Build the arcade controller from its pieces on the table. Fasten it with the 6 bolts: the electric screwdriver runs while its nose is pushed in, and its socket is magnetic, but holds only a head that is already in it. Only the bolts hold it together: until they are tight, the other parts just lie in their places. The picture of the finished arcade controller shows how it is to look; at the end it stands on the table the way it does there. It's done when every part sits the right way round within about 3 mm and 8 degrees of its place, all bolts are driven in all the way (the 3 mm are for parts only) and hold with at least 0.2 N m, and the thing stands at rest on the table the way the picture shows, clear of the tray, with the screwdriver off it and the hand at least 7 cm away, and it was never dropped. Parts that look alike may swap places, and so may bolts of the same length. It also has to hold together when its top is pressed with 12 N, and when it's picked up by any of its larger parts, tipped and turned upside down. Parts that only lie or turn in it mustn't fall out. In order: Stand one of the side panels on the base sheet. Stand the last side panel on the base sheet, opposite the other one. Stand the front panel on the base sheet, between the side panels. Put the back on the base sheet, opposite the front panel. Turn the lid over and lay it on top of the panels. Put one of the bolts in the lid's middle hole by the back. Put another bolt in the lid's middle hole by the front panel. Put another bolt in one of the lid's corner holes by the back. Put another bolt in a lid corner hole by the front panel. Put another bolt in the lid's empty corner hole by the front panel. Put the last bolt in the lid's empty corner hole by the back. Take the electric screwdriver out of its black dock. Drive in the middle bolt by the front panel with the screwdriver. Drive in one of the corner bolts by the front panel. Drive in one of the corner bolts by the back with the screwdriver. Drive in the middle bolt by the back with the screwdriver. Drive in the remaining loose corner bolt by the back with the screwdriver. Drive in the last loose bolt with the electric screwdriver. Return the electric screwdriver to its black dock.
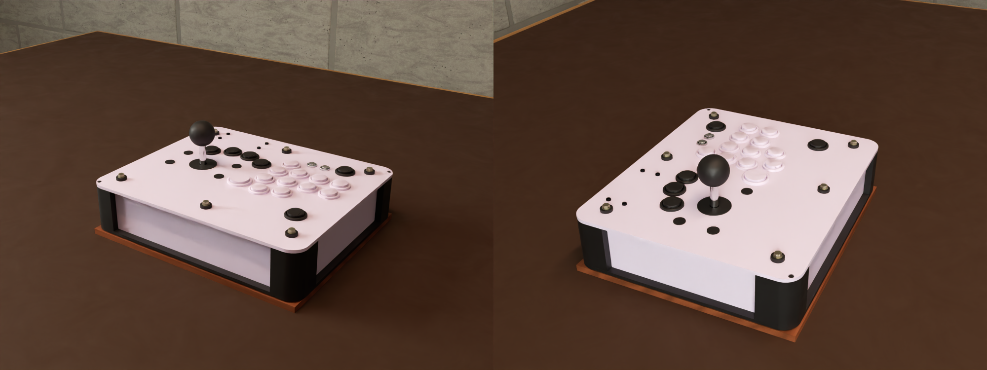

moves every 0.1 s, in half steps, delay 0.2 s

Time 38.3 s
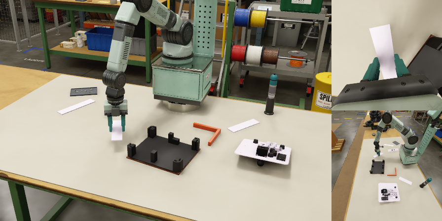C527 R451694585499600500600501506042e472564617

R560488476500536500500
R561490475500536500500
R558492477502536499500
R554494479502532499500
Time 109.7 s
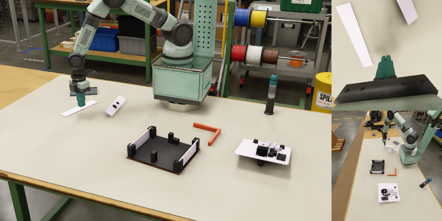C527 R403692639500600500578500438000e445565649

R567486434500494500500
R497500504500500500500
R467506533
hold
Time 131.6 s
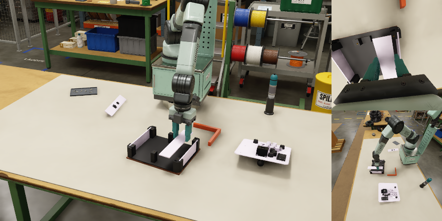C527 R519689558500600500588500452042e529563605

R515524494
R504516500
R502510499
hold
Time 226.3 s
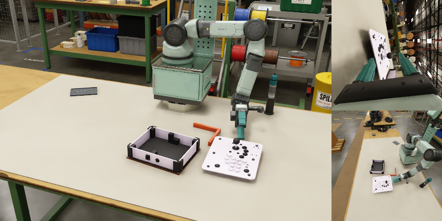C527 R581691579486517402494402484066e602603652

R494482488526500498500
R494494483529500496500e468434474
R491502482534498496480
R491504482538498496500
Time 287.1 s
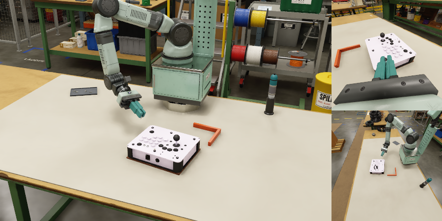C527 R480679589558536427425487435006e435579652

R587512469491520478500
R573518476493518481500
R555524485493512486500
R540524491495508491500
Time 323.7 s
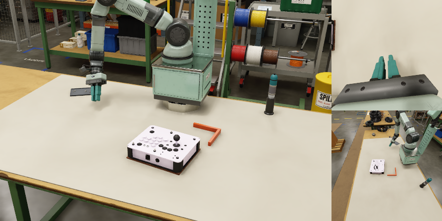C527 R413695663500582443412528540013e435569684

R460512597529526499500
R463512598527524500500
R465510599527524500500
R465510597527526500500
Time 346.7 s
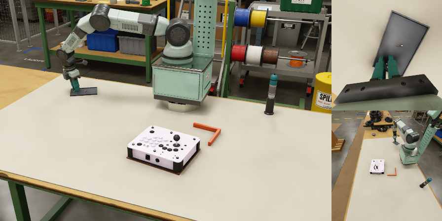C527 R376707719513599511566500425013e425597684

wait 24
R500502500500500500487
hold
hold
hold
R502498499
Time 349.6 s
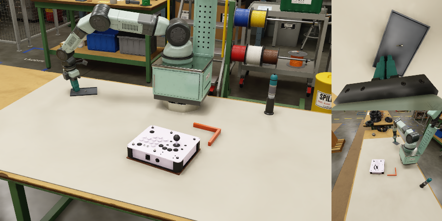C527 R376707719513599511566500425006e425597684

R501492497
R500482491503498501500
R506470481505494502500
R512460467508492503500
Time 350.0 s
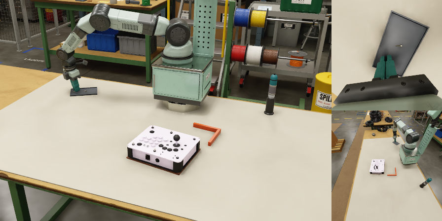C527 R377706719513599511566500425006e425596684

R518454448513488503500
R523452432514484502500
R528452418517480502500
R528454414520480503500e542454386
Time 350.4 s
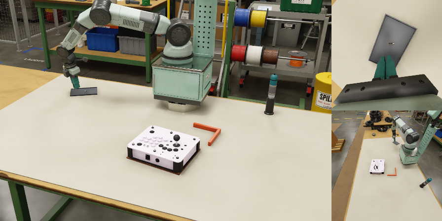C527 R379699712510598518570505429006e428587675

R531458412521478505500
R534462413521478505500
R535466415520480503500
R537466411520480503500
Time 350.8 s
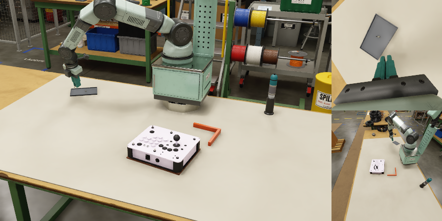C527 R385689694503595532580517442006e437576652

R545466412520480503500
R549468416520480503500
R550470418520480503500
R551472420521478505500
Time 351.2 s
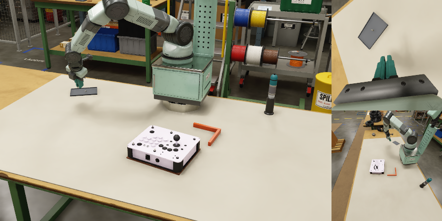C527 R394681675494589545587527459006e452571630

R553476419521478505500
R554480421520480503500e602518427
R556480421520480503500
R559480422521480505500
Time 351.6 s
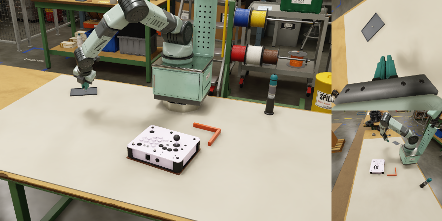C527 R405675658483581556591535478006e472571612

R561482421522478504500
R563484425522478504500
R564482429520480503500
R569480428520480503500
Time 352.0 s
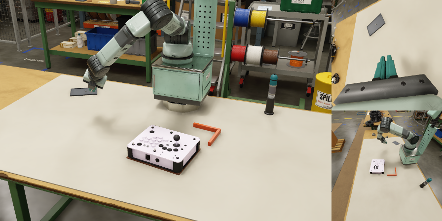C527 R417671641471571564592539498006e495575600

R571484428521478505500
R573490428521478505500
R574492435521478505500e596530498
R577492436521478505500
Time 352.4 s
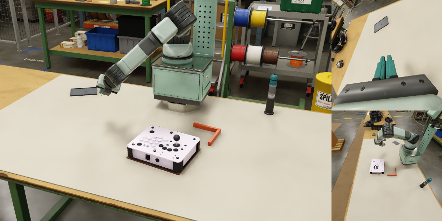C527 R432667625458560568589541519006e518579596

R575492436521480505500
R579496435520480503500e580530511
R582504435520478503500
R582508435521478505500
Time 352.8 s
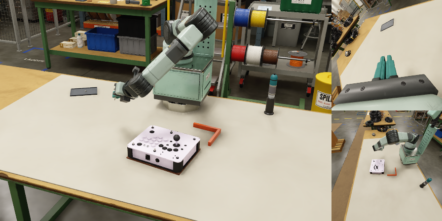C527 R448665611445547569583540539006e537585597

R582506437521478505500
R582506442521478505500
R583508448522478504500
R583510452522476504500
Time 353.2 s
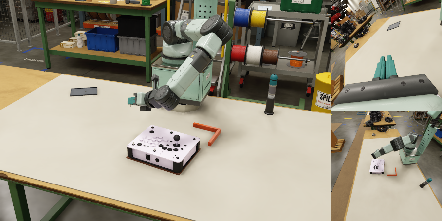C527 R466666597432535565574535558006e552592600

R583512452521476505500e551544521
R587512451521478505500
R594512451523478506500
R596514455523476506500
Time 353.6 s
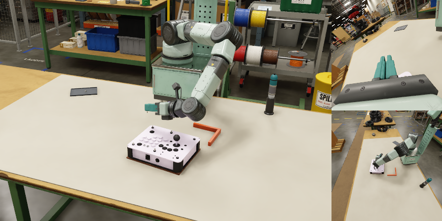C527 R484668586421523556561527575006e563600604

R594518460521476505500
R593524463521476505500e532554524
R591530467522476504500
R583536469521478505500
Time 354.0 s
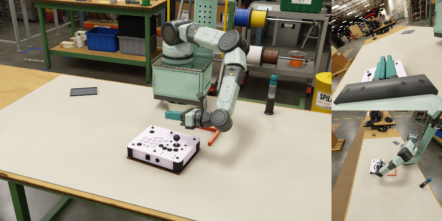C527 R505671576411511544546516588006e571609608

R574538473519480506500
R559538479515484503500
R542538485511488503500
R526534489507492501500
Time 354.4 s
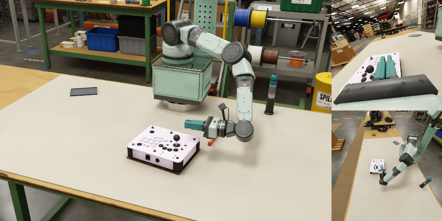C527 R523678570405502530530503595006e575623612

R511526495
R503518496
hold
hold
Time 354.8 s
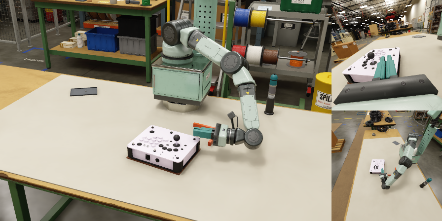C527 R530685567403500524524498597006e574632613

hold
hold
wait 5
R501504502
R504506503
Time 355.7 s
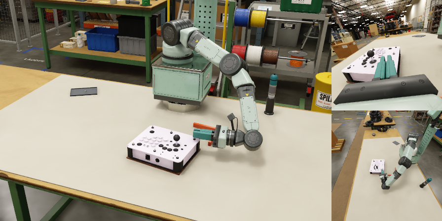C527 R529686567403500524524498597006e574633613

R504506503501500502500
R501506502
R500504500
hold
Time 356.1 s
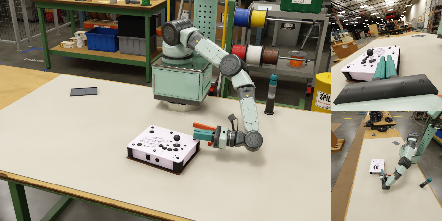C527 R530687567403499524524497597006e573634613

R501502497
hold
R502500499
R503500501
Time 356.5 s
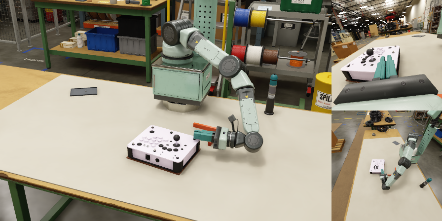C527 R530688567403499524525497597006e573635613

hold
R501502502
hold
hold
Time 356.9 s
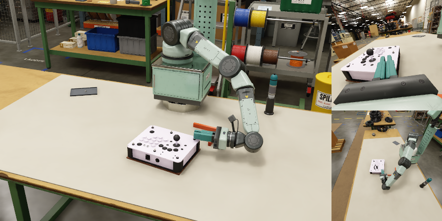C527 R530688567403499524524498597006e573635613

hold
R503500501
hold
hold
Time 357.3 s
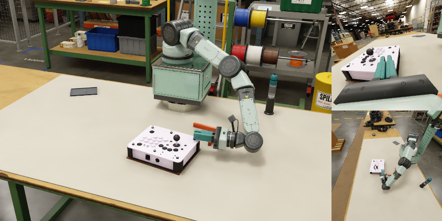C527 R530688567403499524524498597006e573635613

hold
hold
hold
hold
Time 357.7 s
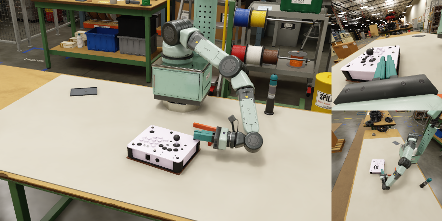C527 R530688567403499524524498597006e573635613

hold
hold
hold
hold
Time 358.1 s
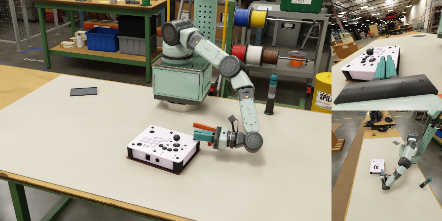C527 R530688567403499524524498597006e573635613

hold
hold
hold
hold
hold
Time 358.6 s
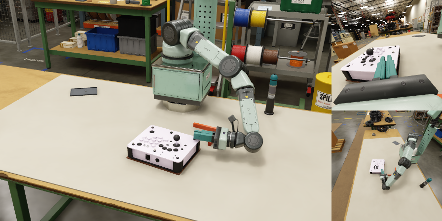C527 R530688567403499524524498597006e573635613

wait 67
R503502501
R503504501
R501506502
R501506502499500498515
R501506502499500498507
hold
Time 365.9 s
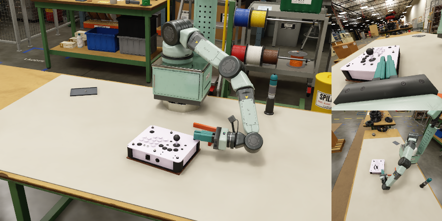C527 R530689567403499524524498597006e573636613

hold
R500498500
R499494498
R497486499
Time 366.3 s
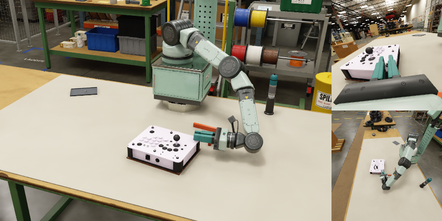C527 R530689568403499524524498597013e573636613

R490476503500502500500
R480468506
R461462507499504498500e514450502
R443456511496506497500
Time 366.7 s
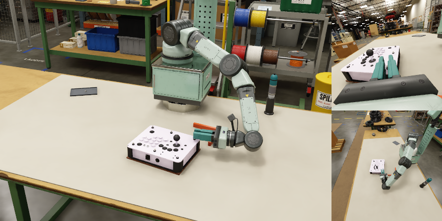C527 R529687568403499525525498597013e574633613

R426456518495508496500
R416462525497510495500
R413468527497510495500
R413472527495510496500
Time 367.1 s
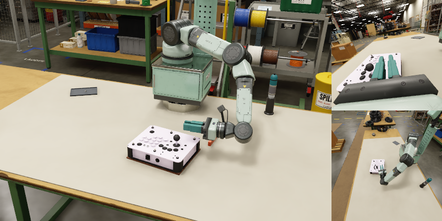C527 R518678570404502528528499596013e576620612

R409476529495510494500e482458487
R407478534496510493500
R412482539497510495500
R413484545495510496500
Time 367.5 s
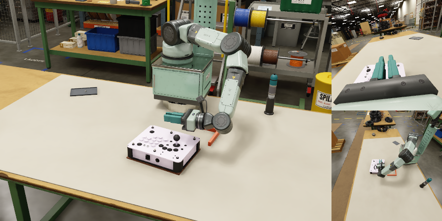C527 R498672576407507535536501593013e573610609

R408486549495510496500
R405488551495510496500
R408488552497510495500e468480482
R414490556496508493500
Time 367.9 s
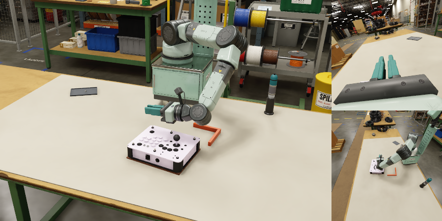C527 R479668586410511542542502591013e567603606

R416492559495508494500
R415496562495510496500
R418498565497510495500
R419498571497510495500
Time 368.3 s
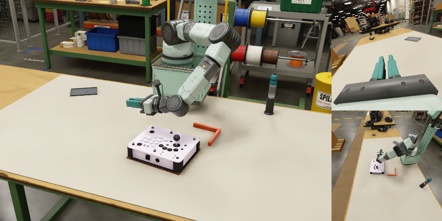C527 R460666598414516548549503587013e559599602

R425498572495508496500
R431500567495508496500e458506484
R432504569497508495500
R435506570495508496500
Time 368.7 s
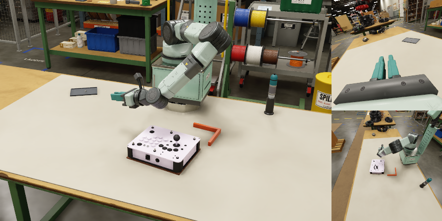C527 R443666613418520553555503583013e548598597

R435506574495510496500
R434510577496510493500
R437514578496508493500
R445516580495508496500
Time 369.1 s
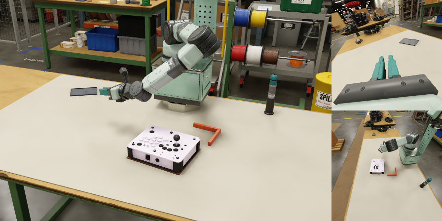C527 R428667628423525558561504579013e537600593

R446520579495508496500
R442522584495510496500
R446522584495510496500
R454524585497508495500
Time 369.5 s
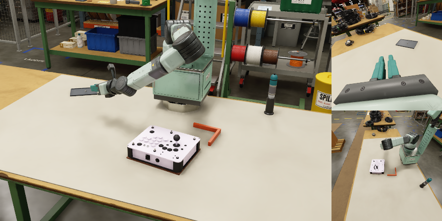C527 R415670645428530562566503575013e521605590

R455524591497508495500
R456526594495508496500
R462528596495510496500
R465528594495510496500
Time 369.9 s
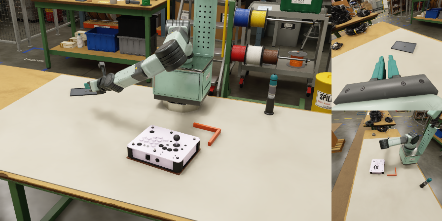C527 R404675664433534566571502570013e504614590

R469532593495508496500
R472534591497508495500
R477536591497508495500
R479536590495508496500
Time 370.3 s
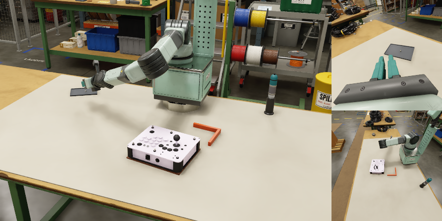C527 R396682685439538570576502565013e487624595

R481542591495508496500
R481546586495508496500
R486548573497508495500
R489548557498506496500
